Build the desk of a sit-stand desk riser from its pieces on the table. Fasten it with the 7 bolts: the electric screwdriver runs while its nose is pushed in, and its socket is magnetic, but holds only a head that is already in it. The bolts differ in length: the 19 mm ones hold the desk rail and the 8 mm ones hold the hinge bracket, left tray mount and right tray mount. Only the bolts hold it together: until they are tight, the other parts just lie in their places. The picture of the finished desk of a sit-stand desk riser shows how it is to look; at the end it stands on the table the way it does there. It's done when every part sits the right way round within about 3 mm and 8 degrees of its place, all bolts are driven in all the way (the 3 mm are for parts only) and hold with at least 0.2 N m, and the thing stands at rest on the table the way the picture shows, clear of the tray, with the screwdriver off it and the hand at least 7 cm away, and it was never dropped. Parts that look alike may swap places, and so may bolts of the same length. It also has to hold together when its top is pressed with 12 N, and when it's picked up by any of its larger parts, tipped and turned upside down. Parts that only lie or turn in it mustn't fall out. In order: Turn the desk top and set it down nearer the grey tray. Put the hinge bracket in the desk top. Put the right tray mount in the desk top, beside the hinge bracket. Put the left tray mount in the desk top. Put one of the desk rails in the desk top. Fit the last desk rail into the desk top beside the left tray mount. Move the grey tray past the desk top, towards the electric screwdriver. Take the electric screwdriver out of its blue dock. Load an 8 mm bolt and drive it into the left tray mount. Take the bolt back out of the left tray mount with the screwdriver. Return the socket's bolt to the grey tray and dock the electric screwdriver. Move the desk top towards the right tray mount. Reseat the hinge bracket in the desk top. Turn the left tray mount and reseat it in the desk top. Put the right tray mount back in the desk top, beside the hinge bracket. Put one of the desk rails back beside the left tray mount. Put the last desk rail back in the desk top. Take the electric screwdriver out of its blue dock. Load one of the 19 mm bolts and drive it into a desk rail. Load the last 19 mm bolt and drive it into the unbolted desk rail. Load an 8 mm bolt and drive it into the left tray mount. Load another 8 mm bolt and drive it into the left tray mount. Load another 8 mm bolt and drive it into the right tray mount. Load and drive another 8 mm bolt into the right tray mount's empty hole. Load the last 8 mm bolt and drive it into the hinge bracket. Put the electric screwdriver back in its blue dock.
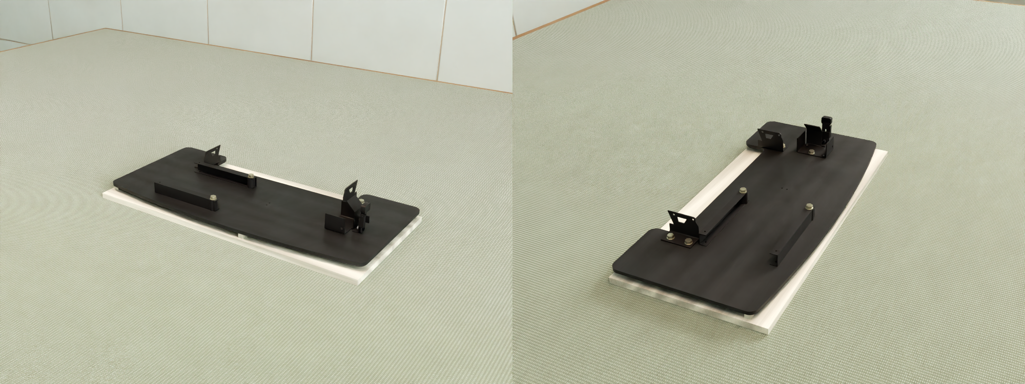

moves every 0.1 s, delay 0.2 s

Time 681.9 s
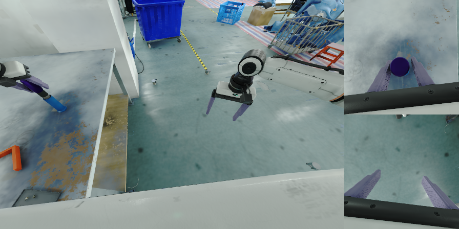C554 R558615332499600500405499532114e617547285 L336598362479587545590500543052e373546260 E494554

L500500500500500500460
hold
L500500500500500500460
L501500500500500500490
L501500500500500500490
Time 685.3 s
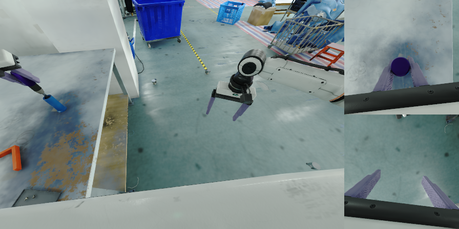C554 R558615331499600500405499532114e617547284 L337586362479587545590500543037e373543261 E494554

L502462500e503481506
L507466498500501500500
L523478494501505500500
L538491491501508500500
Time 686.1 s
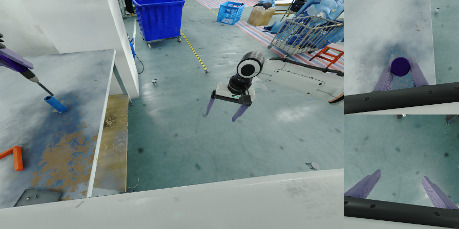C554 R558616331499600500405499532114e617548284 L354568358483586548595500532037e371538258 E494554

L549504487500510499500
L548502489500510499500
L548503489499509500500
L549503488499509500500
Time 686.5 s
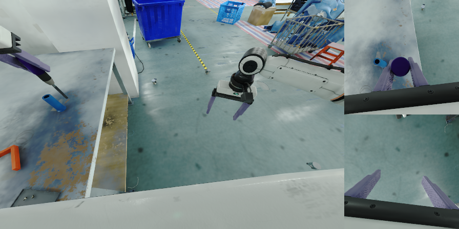C554 R558613332499600500405499532114e617547285 L376567352491586550598500518037e368537252 E494554

L550503488500510499500
L549502488500510499500
L550501488500509500500
L551501488500509500500e504499509
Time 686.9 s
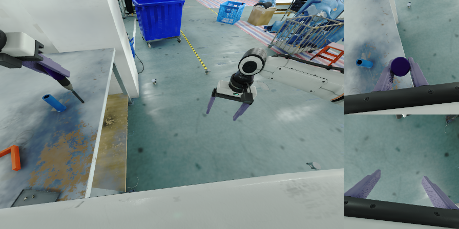C554 R558614332499600500405499532114e617547285 L397569347498586551600500504037e368539251 E494554

L550502488499509499500
L550503488499510499500
L549505488500510500500
L548504488500509500500
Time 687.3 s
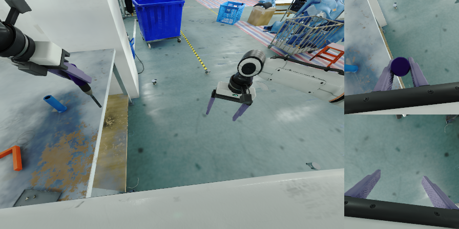C554 R558615332499600500405499532114e617547285 L419571342505586550600500491037e370540255 E494554

L548503488500509500500
L548501488500510500500e513499521
L548501489500510500500
L548501489500509499500
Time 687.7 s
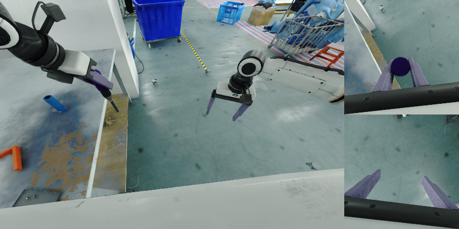C554 R558615331499600500405499532114e617547285 L441573336511586549597501477037e374542263 E494554

L547502489500509499500
L543501489500508500500
L533501491500506500500
L522501494500504500500
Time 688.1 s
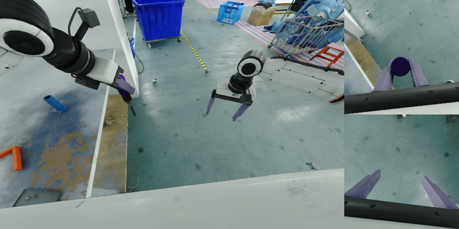C554 R558615331499600500405499532114e617547284 L461574331518586547593500463037e382543274 E494554

L510500497
L502499499500501499500
hold
L500499500
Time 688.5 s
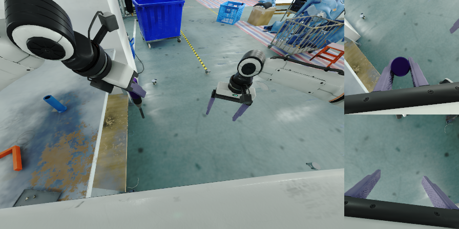C554 R558615331499600500405499532114e617547284 L469575329520586546591501459037e388543280 E494554

hold
hold
B500500501
R498500501 L498499499 B500500505
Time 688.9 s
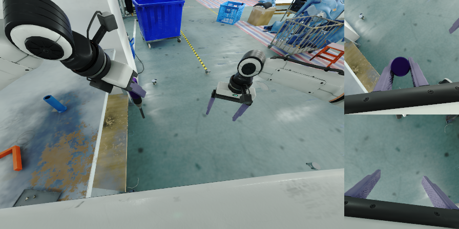C554 R558615331499600500405499532114e617547284 L469574329521586546591500459037e388543279 E494554

R495500502500499500500 L495499498500499500500 B500500511
R492499504500498500500 L491499497500498500500 B500500518
R490499505500497500500 L490499497500497500500 B500500524
R488500505500497500500 L489499497500497500500 B500500529
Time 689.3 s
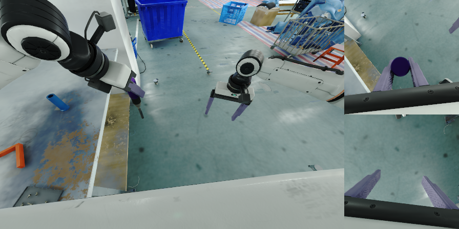C554 R557615332499600500405499531114e617548284 L468574328520586546591500460037e387543279 E494554

R489500504500497500500 L490500497500498500500 B500500535
R490500504 L490500496500498500500 B500500540
R490500504500498500500 L490499496500497500500 B500500545
R490500504501497500500 L491499496 B500500550
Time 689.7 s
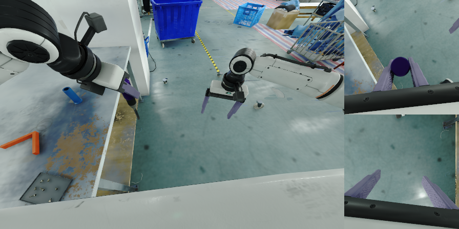C554 R552615334499600500404499527114e613548289 L464574327519586547593500463037e384543276 E494554

R490500504501497500500 L491499496499498501500 B500500555
R491500503500498500500 L491499496500497500500e494496494 B500500559
R492500503500498500500 L492499497 B500500563
R492499503 L493499497500498500500 B500500567
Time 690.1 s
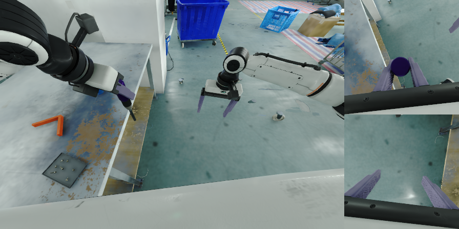C554 R548615336499600500403499523114e609549292 L460574326517587547594500466037e382543273 E494554

R492499503500498500500 L493498497 B500500571
R492500502 L493499497500498500500 B500500574
R493500502501499500500 L494500497 B500500576
R495500502501499500500 L495499497500499501500 B500500579
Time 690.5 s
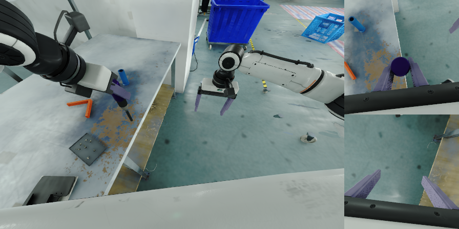C554 R544614337499600499402499520114e609549291 L456573325515586548595500469037e381541274 E494554

R495500501 L496499497500499501500 B500500581
R496499501500499500500 L497499498500499500500 B500500582
R497499501 L497499499 B500500583
R498500501500499500500 L498499499500499500500 B500500583
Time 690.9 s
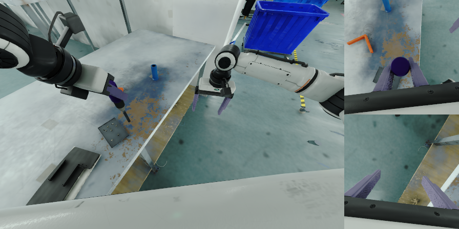C554 R542614338499600500402499519114e604549296 L454574323514586548596501471037e378541269 E494554

R498500500 L499499499 B500500584
R499500500 L499499499 B500500584
B500500583
R501500500 L501499500 B500500581
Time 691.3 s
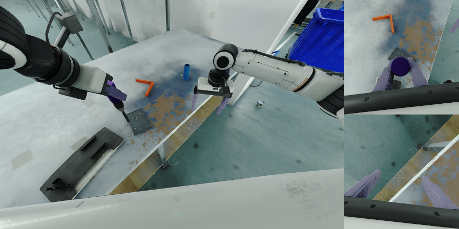C554 R540614338499600499402499518114e606549293 L453574323514586549596500472037e379541272 E494554

R502500499 L502499500 B500500580
R503500499 L502499501 B500500578
R503500499501501500500 L503499501500501500500 B500500576
R504500499 L504499501 B500500573
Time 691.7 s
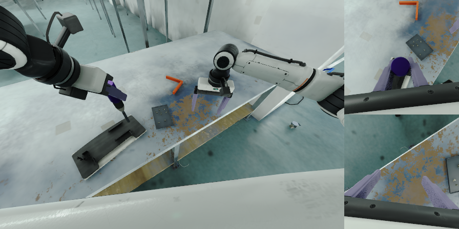C554 R541614338499600499402499518114e606549293 L453573323514586549596500472037e379541272 E494554

R505500498500501500500 L504499501500501500500 B500500570
R505500498500501500500 L505499502500501500500 B500500567
R506500498500502500500 L505499502500502500500 B500500563
R507499498 L506499502500502500500 B500500559
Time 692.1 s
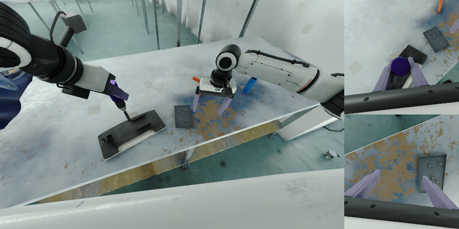C554 R543614338499600500402499519114e607549293 L455574324514586548596500471037e380541273 E494554

R508499497500502500500 L507499502500502500500 B500500554
R508500497500502500500 L508499503500502500500 B500500549
R509500496500502500500 L508499503500502500500 B500500545
R509500496500502500500 L508499503500502500500 B500500540
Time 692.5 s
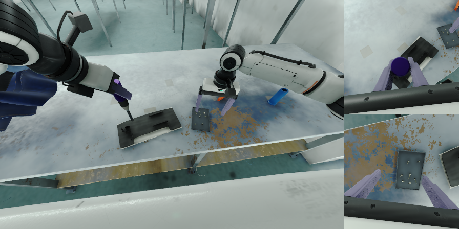C554 R546614337499600500402499522114e607549294 L457574325516586548595500468037e380542271 E494554

R509500496500502500500 L509499503500502500500 B500500534
R510500496500503501500 L510499503500502500500 B500500528
R511500496500503501500 L510499503500503500500 B500500522
R511500495500502500500e509495492 L510499503 B500500516
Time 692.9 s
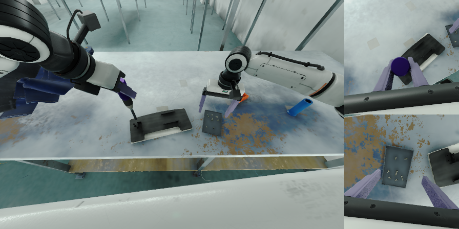C554 R550614335499600500403499525114e611549290 L462574327518587547594500465037e383542275 E494554

R511500495500502500500 L510499503500502500500 B500500511
R511500495500503500500 L510499503500503500500
R510501495500503500500 L510500503500503500500
R509500496500502500500 L509499502500502500500
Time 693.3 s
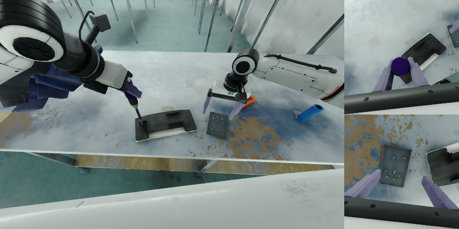C554 R554615333499600500404499528114e614548287 L466574328519587546592500462037e385542277 E494554

L505498501501501500500
R502500499
hold
L501499500
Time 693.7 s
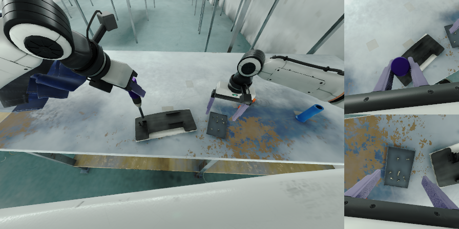C554 R558615332499600500405499531114e617548285 L469574329520586546591500459037e388542279 E494554

hold
hold
hold
hold
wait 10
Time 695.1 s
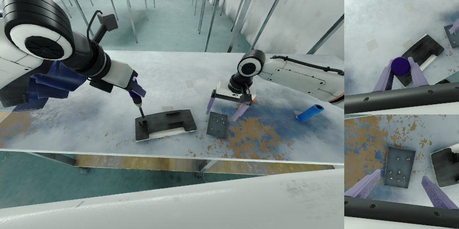C554 R558615332499600500405499531114e617548284 L469574329520586546591500459037e388543279 E494554

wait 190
R500500500500502500476
R500501499500508500500
R501502498500516500460
R501502498500525500460
R501502498500531500460
R501503498500533500460
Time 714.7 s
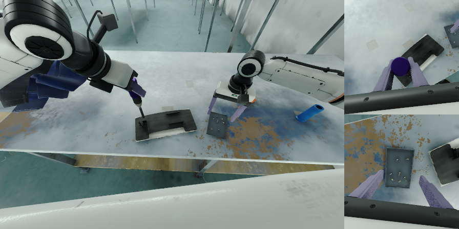C554 R558615331499600500410499543088e617548284 L469574329520586546591500459037e388543279 E494554

R501503497500533500464
R501503497500533500500
R501503497500533500500
R501503497499533500500
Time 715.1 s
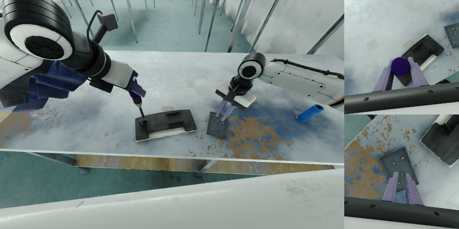C554 R558617330499600501441499581013e618549283 L469574329520586546591500459037e388543279 E494554

R502503497499534500500e501499499
R502503498500534500500
R501503498500533500500
R501503497500533500500
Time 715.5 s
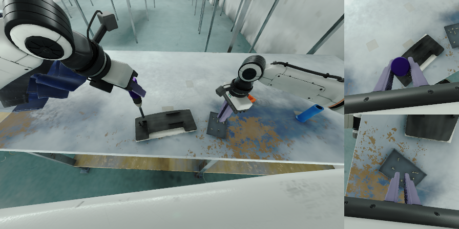C554 R559618329499600500488500599013e618550282 L469574329520586546591500459037e388542279 E494554

R501503497500534500500
R501503497500534500500
R501503497500533500500
R501502497499533500500
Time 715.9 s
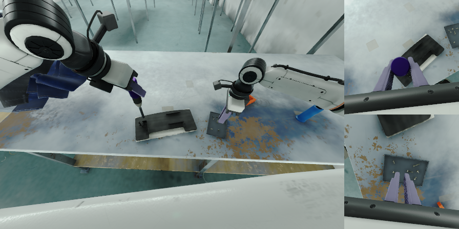C554 R560619328499600501539499592013e619551281 L469574329520586546591500459037e388542279 E494554

R501502498499533500500
R501503498500534500500
R501503497500534500500e501499498
R501503498500533500500
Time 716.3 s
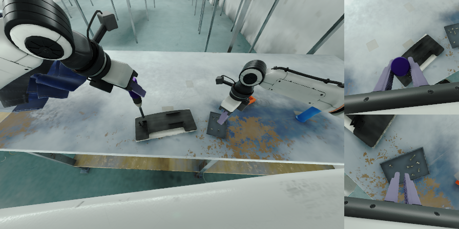C554 R560620327500600500579500561013e619553280 L469574329520586546591500459037e388542279 E494554

R501503498500533500500
R502503497500534500500
R502503497500534500500
R501503497500533500500
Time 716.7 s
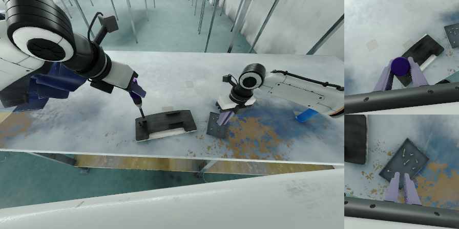C554 R561622326500600500598500521013e620554279 L469575329520586546591500459037e388543279 E494554

R501504497500532500500
R501506498500530500500
R501510498500524500500
R500513499500513500500
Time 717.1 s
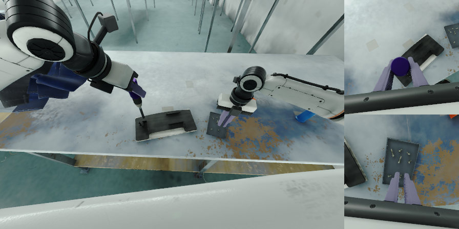C554 R562624325500600500595500470013e620555278 L469575329520586546591500459037e388543279 E494554

R500513500e500501501
R500508500
hold
hold
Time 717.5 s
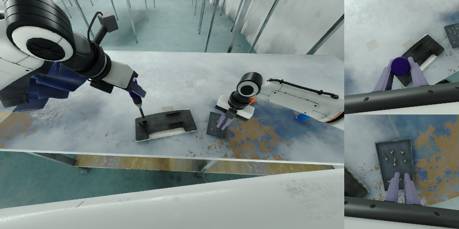C554 R562629324501600500583499444013e620557277 L469574329520586546591500459037e388543279 E494554

hold
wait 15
R500501500500500500497
R500504499500501500500
R500506499500501500507
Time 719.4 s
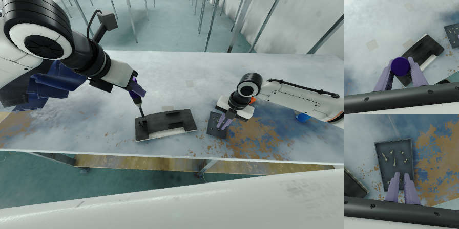C554 R562629324500600500583500444013e620556277 L469574329520586546591500459037e388542279 E494554

R500505500
R500504500500501500500
R500504500
R500504500
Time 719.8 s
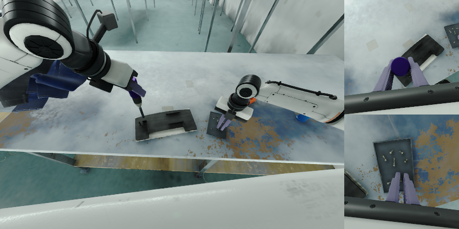C554 R562631324500600500582500443009e620557277 L469574329520586546591500459037e388542279 E494554

R500503500
R500502500
R500502500
R500502500
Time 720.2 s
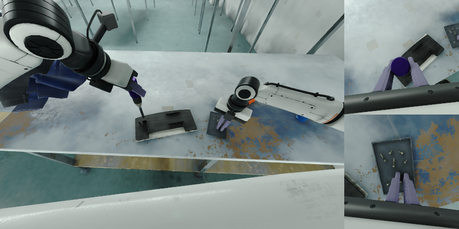C554 R562632324501600500582499443010e620557277 L469574329520586546591500459037e388542279 E494554

R500501500500500500490
hold
hold
hold
hold
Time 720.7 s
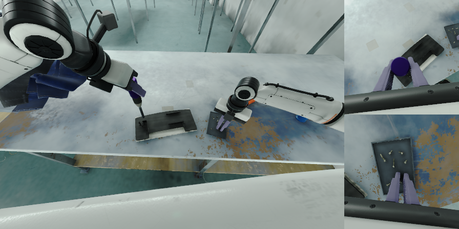C554 R562633324501600500582499443010e620558277 L469574329520586546591500459037e388542279 E494554

hold
hold
hold
hold
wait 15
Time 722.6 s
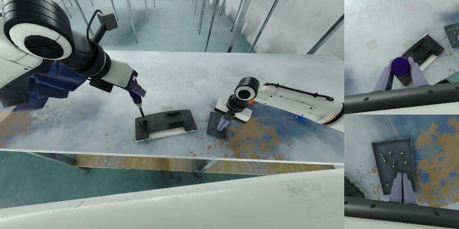C554 R562633324501600500582499443002e620558277 L469574329520586546591500459037e388542279 E494554

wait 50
R500499500
R500492500
R499486500498502503500 L503499500500499499500
R495487500494508509500 L511500499500497498500
R492492501490514514500 L522502500499494496500
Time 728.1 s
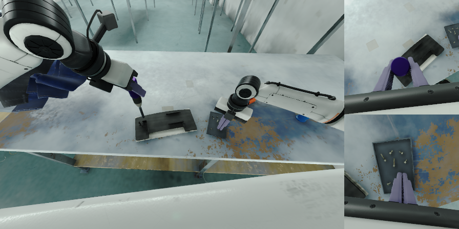C554 R562630324500600500582500442002e620557277 L469574329521586546591500459037e388542279 E494554

R490496503488517518500 L534503501499491493500
R488498505488518519500 L541503500499489491500
R488498505488518519500 L544503498499488490500
R489497505487518520500 L545502499500488489500
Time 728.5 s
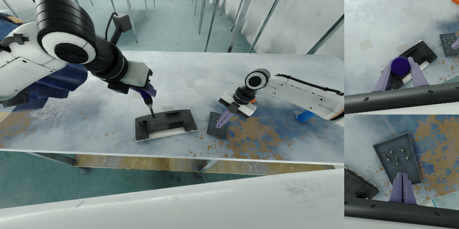C554 R558627325476596487567507426002e621556276 L481575329522585548595492470037e395544285 E494554

R489497506487519520500 L546502500500487489500
R489496506488518519500 L547502500499487490500
R489496505489517518500 L546502500499488490500e540504513
R490496505490516516500 L545502501499488489500
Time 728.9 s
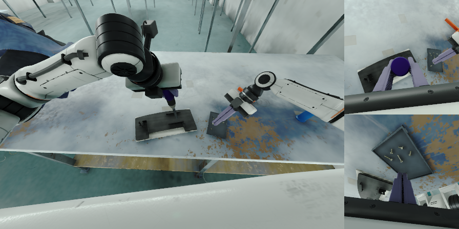C554 R553626327444581481541506409002e622560273 L501577329525582552597477489037e411547293 E494554

R493497504492512512500 L544502501499488489500
R496498502495507508500 L541505501499489490500
R498500501498503504500 L533511502500492493500
L522516503500496496500
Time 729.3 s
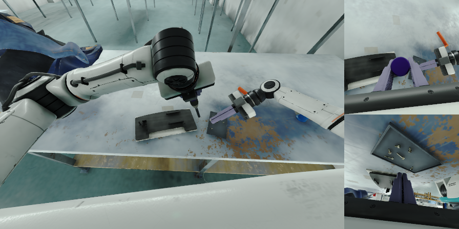C554 R550624329425564484520500402002e622563270 L521578329528579555592462508037e430549298 E494554

L512515503
L506512501
L503508501
L502505501
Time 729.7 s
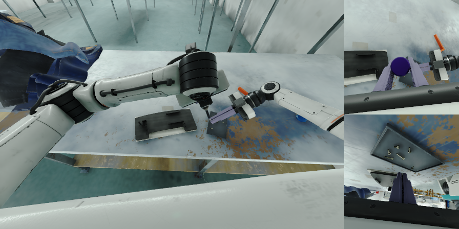C554 R549624330423562485519499402002e622564270 L530584331528578556590458513037e439554297 E494554

hold
hold
R500499500 L500499500
hold
hold
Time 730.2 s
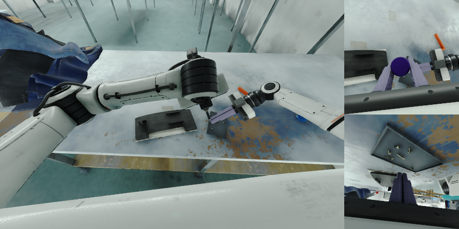C554 R549624330423562485519499402002e622564270 L531586331528578556590458513037e439555297 E494554

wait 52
L501500499e501497500
L503500498
L503500499
L501501500
